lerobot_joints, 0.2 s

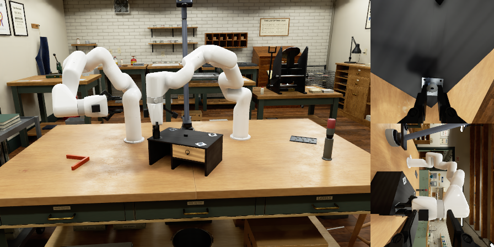R joints 87 -32 -116 118 38 109 141, 390 -350 298, -26 97 0, 0 0 100, 52. L joints 53 33 0 83 0 64 153, 433 -169 165, 1 -1 -100, 99 16 0, 19. Camera 1756 -84 585, -96 4 -27, 5 100 -1
{"right_j1.pos": 86.8, "right_j2.pos": -32.3, "right_j3.pos": -116.2, "right_j4.pos": 117.7, "right_j5.pos": 37.9, "right_j6.pos": 108.9, "right_j7.pos": 140.5, "right_grip.pos": 58, "left_j1.pos": 53.3, "left_j2.pos": 32.6, "left_j3.pos": -0.1, "left_j4.pos": 82.5, "left_j5.pos": 0.0, "left_j6.pos": 64.3, "left_j7.pos": 152.6, "left_grip.pos": 22}

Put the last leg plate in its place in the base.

{"right_j1.pos": 86.8, "right_j2.pos": -32.3, "right_j3.pos": -116.2, "right_j4.pos": 117.7, "right_j5.pos": 37.9, "right_j6.pos": 108.9, "right_j7.pos": 140.6, "right_grip.pos": 58, "left_j1.pos": 53.3, "left_j2.pos": 32.9, "left_j3.pos": -0.2, "left_j4.pos": 82.0, "left_j5.pos": 0.2, "left_j6.pos": 65.1, "left_j7.pos": 153.0, "left_grip.pos": 0}
